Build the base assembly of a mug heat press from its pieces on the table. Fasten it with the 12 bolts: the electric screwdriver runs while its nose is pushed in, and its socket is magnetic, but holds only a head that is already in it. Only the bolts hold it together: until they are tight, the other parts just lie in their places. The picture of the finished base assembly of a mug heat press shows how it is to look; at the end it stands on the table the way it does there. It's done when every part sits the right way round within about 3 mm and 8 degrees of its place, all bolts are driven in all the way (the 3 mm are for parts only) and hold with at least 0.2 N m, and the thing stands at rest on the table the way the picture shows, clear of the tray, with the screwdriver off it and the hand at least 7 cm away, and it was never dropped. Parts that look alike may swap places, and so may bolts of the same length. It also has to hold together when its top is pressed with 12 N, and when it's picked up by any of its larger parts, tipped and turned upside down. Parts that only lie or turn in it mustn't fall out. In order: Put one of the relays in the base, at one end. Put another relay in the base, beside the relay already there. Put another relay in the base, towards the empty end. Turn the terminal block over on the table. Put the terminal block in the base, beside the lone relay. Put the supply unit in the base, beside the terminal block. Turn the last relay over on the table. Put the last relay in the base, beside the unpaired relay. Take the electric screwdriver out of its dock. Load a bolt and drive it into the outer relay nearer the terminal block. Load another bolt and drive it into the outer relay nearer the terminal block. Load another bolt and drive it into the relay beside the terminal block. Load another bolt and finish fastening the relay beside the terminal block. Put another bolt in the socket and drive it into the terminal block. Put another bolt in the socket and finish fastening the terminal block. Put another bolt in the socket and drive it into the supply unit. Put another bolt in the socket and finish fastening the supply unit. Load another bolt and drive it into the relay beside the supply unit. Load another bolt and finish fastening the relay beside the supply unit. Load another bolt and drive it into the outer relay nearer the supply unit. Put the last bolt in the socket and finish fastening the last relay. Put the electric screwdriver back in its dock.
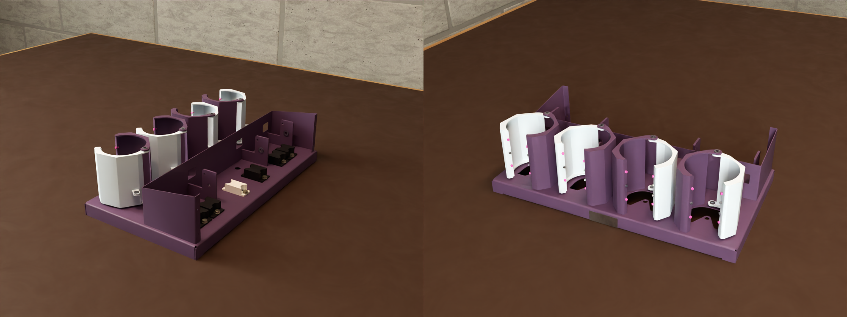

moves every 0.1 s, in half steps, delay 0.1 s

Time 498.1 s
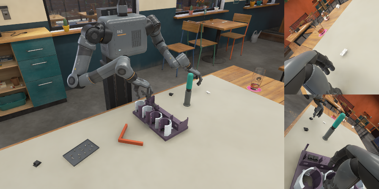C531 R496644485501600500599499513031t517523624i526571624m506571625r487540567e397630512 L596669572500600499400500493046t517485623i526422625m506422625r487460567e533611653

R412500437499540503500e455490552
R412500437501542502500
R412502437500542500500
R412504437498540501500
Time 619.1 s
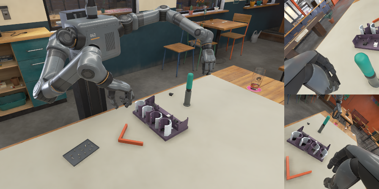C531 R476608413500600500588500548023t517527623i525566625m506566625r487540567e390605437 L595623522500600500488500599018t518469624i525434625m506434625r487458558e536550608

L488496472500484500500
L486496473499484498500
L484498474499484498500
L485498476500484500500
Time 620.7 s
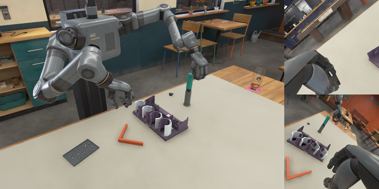C531 R476608413500600500588500548023t517527623i525566625m506566625r487540567e390606437 L577621503501600500441500581017t518468624i525434625m506435625r487458558e536547606

L466500482500480500500
L465500485500480500500
L463502485500480500500
L461502486500478500500
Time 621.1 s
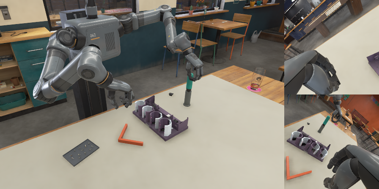C531 R476608413500600500588500548023t517527623i525566625m506566625r487540567e390606437 L570621499501600500429501570017t518469623i525434625m506435625r487458558e537549604

L461502486501478502500
L459502487501478502500e509500476
L458502489500476500500
L456504488500476500500
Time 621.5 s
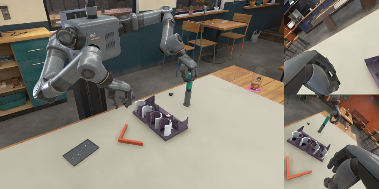C531 R476608413500600500588500548023t517527623i525566625m506566625r487540567e390605437 L561622496500600500418500557017t518469623i525434625m506435625r487458558e539550600

L456506490500476500500
L458508489500476500500
L456510490500476500500
L454512491502474499500
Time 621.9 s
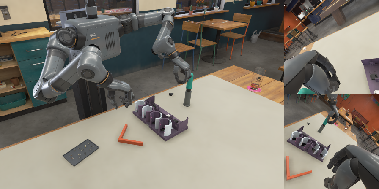C531 R476608413500600500588500548023t517527623i525566625m506566625r487540567e390605437 L552623494500600499409500541017t518469623i525434625m506435625r487458558e541552594

L454516491502474499500
L454520491500472500500e508512449
L455526492500472500500
L459532493500470500500
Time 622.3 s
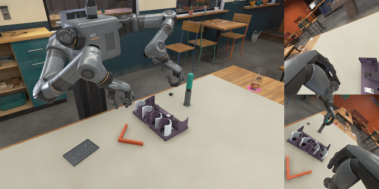C531 R476608413500600500588500548023t517527623i525566625m506566625r487540567e390605437 L542627492500600499402501521017t518469623i525434625m506435625r487458558e543555584

L463542496501468502500
L467548497501468502500
L473554497502468499500
L478556497502468499500i500502500
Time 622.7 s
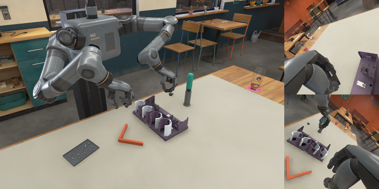C531 R476608413500600500588500548023t517527623i525566625m506566625r487540567e390605437 L534636491500600500400500497017t518469623i525434624m506435625r487458558e543562572

L483558500500466500500e491540456
L487558500500466500500
L494546500500474500500i500503499
L497522499500488500500
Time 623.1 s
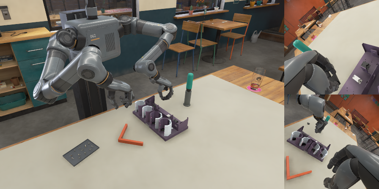C531 R476608413500600500588500548023t517527623i525566625m506566625r487540567e390606437 L530649491500600500404500473018t518468623i525434625m506434625r487458558e542572563

L498506501
hold
hold
L500502500500498500500
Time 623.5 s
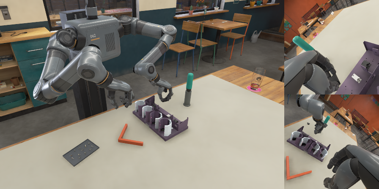C531 R476608413500600500588500548023t517527623i525566625m506566625r487540567e390606437 L530651491500600500405500470017t518468623i525434625m506435625r487458558e541574561

L500520500500488500500
L497544499500476500500
L497552499500472500500
L496546499500476500500e486528479
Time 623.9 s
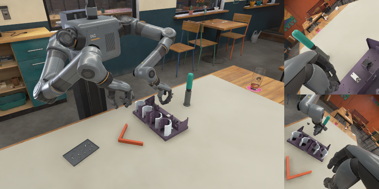C531 R476608413500600500588500548023t517527623i525566625m506566625r487540567e390606437 L530657491500600500409500458017t518468623i525434625m506435625r487458558e540578559

L496534501500482500500
L498522501500488500500
L500512500
L500504500498498501500
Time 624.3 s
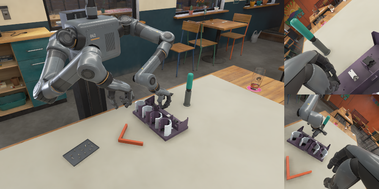C531 R476608413500600500588500548023t517527623i525566625m506566625r487540567e390606437 L529664490500600500415500448017t518468623i525434625m506435625r487458558e537583556

hold
hold
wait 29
Lt500494499
hold
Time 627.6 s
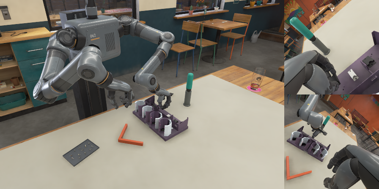C531 R476608413500600500588500548023t517527623i525566625m506566625r487540567e390606437 L530664490500600500415499447017t518468623i525434625m506435625r487458558e537583556

hold
hold
Lt501494498
hold
hold
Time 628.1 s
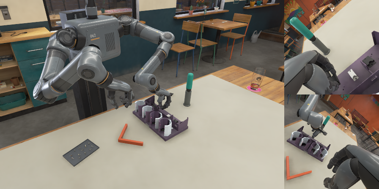C531 R476608413500600500588500548023t517527623i525566625m506566625r487540567e390606437 L530664490500600500415499447017t517468623i525434625m506434625r487458558e537583556

L498506501
L498514501
L499524503
L499530503
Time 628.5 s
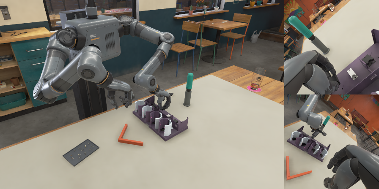C531 R476608413500600500588500548023t517527623i525566625m506566625r487540567e390606437 L529666491500600500415499447017t517468623i525434625m506434625r487458558e537584556

L500530500
L499526498
L498518501
L499508503
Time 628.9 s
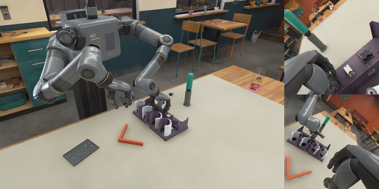C531 R476608413500600500588500548023t517527623i525566625m506566625r487540567e390606437 L529672491499600500415499447017t517468623i525434625m506434625r487458558e535587555

L500504500
hold
L502502499
L503502501i500502500
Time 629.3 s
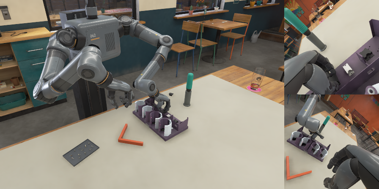C531 R476608413500600500588500548023t517527623i525566625m506566625r487540567e390606437 L529673491500600500415499447017t517468623i525434625m506434625r487458558e535588555

L501502502
L498502501
hold
L499504498
L500504500
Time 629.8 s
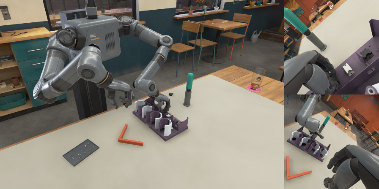C531 R476608413500600500588500548023t517527623i525566625m506566625r487540567e390606437 L529673491500600499415500447018t518469623i525434625m506434625r487458558e535588555

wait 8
Lt501496499m500502499
Lt500499500i500501500m500501500
Lt500501500i500499500m500499500
Lt500502500i500498500m500498500
Lt500501500i500499500m500499500
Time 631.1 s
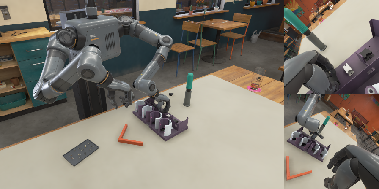C531 R476608413500600500588500548023t517527623i525566625m506566625r487540567e390606437 L529673491500600499415500447018t517469623i525434625m506435625r487458558e535588555

L501504502t500501500i500498500m500499500
Lt500502500i500497500m500499500
Li500496500
Lt500503500i500495500m500498500
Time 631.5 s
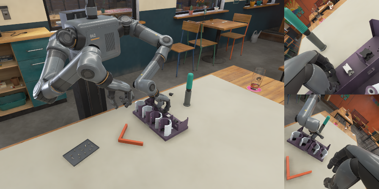C531 R476608413500600500588500548023t517527623i525566625m506566625r487540567e390606437 L529673491500600499415500447021t517471623i525433624m506433625r487458558e535588555

Lt500503500i500496501m500498500
L501502502i500497501m500497500
Li500497501
L503502501m500499500
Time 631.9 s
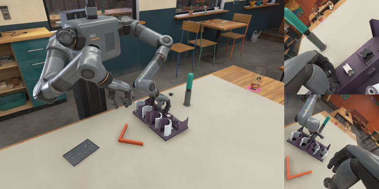C531 R476608413500600500588500548023t517527623i525566625m506566625r487540567e390606437 L529673491500600499415499447026t517473623i526431625m506431624r487458558e535588555

L503500501t500499500m500501500
L503496501
L500488500e503488497
L500478500i500501500
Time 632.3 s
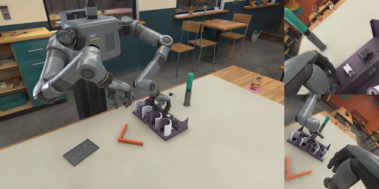C531 R476608413500600500588500548023t517527623i525566625m506566625r487540567e390606437 L529673491500600500415499447027t517473623i526428625m506431624r487458558e535587555

L500470500i500502499
L500466500t500501500i500503499r500501504
L498468501t500502500r500501505
L500472500r500501505
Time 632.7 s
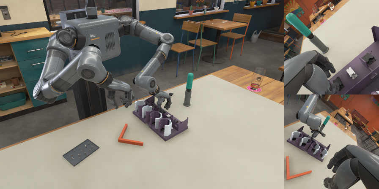C531 R476608413500600500588500548023t517527623i525566625m506566625r487540567e390606437 L529666491500600499415499447026t517473623i526430624m506431624r487458560e537584556

L500480500i500501500r500501505
L500490500r500501504
L500496500
hold
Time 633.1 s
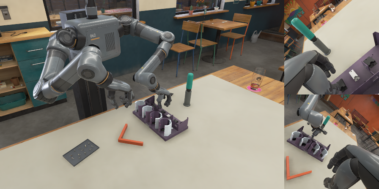C531 R476608413500600500588500548023t517527623i525566625m506566625r487540567e390606437 L529663491500600499415499447027t517474623i526431624m506431624r487460565e537583557

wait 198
L500498500
L502490499
L501476497
L504458494
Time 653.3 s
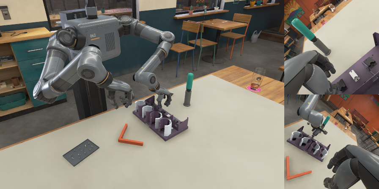C531 R476608413500600500588500548023t517527623i525566625m506566625r487540567e390606437 L530662491500600499415499447027t517474623i525432624m506431624r487460566e538582557

L507442489e508468497
L509426484
L514412478
L519408474e505432485
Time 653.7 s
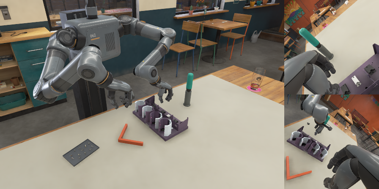C531 R476608413500600500588500548023t517527623i525566625m506566625r487540567e390606437 L531647488500600499415499447027t517475623i525432624m506431624r487460566e539574557

L519408470e502402474
L522408467e494392470
Re500500500 L524408466e486398473
L525410464e479410476
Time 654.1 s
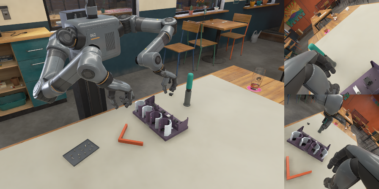C531 R476608413500600500588500548023t517527623i525566625m506566625r487540567e390605437 L535629482500600499415499447027t517475623i525432624m506431624r487460566e539558553

L527416463e476428479
L527422461e475434477
L521440469e478452478
L516460478
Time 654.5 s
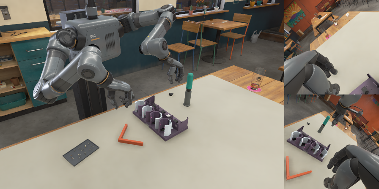C531 R476608413500600500588500548023t517527623i525566625m506566625r487540567e390606437 L541611474500600500415499447027t517475623i525432624m506431624r487460566e534541548

L512476485
L506488492
hold
L500500500
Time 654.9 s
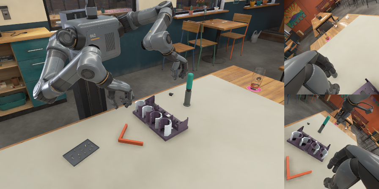C531 R476608413500600500588500548023t517527623i525566625m506566625r487540567e390606437 L543605470499600500415499447027t517475623i525432624m506431624r487460566e532538545

hold
hold
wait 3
L496502499501502502500
L490508497500506506500
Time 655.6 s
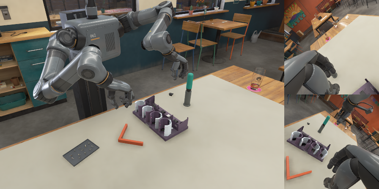C531 R476608413500600500588500548023t517527623i525566625m506566625r487540567e390606437 L543605470500600500415499447027t517475623i525432624m506431624r487460566e532538545

L485516495498510511500
L480520492496514514500e511524507
L475524490496518518500e516534509
L471526489495520523500e517540511
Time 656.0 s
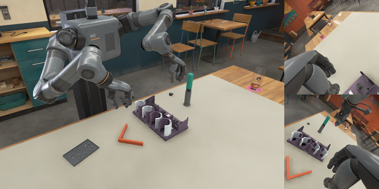C531 R476609413500600500588500548023t517527623i525566625m506566625r487540567e390606437 L539609469491600499411491455027t517475623i525432624m506431624r487460566e534540546

L468528486493524523500e516544516
L463528485490528527500e517550519
L461524486489532529500e519554525
L460520489488538532500e518558528
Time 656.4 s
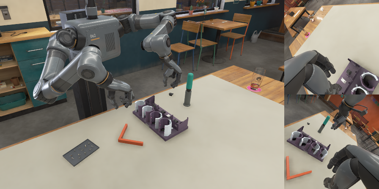C531 R476608413500600500588500548023t517527623i525566625m506566625r487540567e390605437 L530615465469595497408469477027t517475623i525432624m506431624r487460566e538553551

Re502504499 L458518494484542533500e516564533
L457514498483546536500e512568540
L461508503481552536500e510572541
L468498507478556533500e504568543
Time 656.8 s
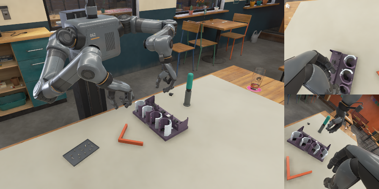C531 R476608413500600500588500548023t517527623i525566625m506566625r487540567e390606437 L520617464445583502418445515027t517475623i525432624m506431624r487460566e541567558

L476498515474556530500e501572546
L486490520467554528500e497566552
L497492527464554523500e492570556
L510488528457550515500e487566560
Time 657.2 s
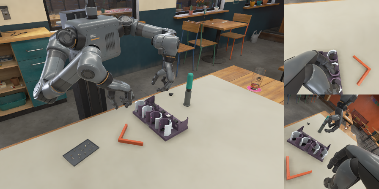C531 R476608413500600500588500548023t517527623i525566625m506566625r487540567e390606437 L516616468432573509441439552027t517475623i525432624m506431624r487460566e541579566

L523490534452546508500e483564565
L533490541450542503500e479560567
L544492546447538495500e473556569
L553494554447534487500e467552571
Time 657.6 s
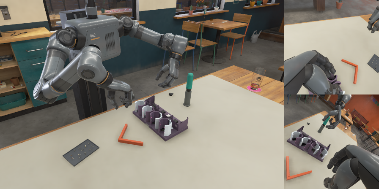C531 R476609413500600500588500548023t517527623i525566625m506566625r487540567e390606437 L522614476432573506467463587027t517475623i525432624m506431624r487460566e537592580

L562496561448528480500e464546572
L567502565450524473500e462540573
L569504571454520465500
L571504577458514458500e455526573
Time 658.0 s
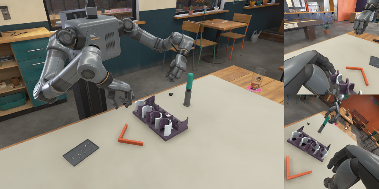C531 R476608413500600500588500548023t517527623i525566625m506566625r487540567e390606437 L536614489446583488483504599027t517475623i525432624m506431624r487460566e530603596

L571502581463510454500
L570502586468508452500
L569502588473508448500
L564500588479506446500e453502561
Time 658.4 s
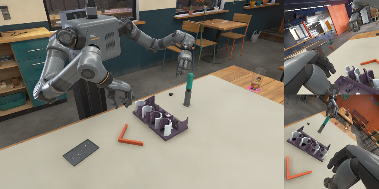C531 R476608413500600500588500548023t517527623i525566625m506566625r487540567e390606437 L553614506476591466498534594027t517475623i525432624m506431624r487460566e519607612

L560496587485504446500
L553492585492502446500e457490553
L548490583495502449500e461484552
L542488577497502450500e463484545
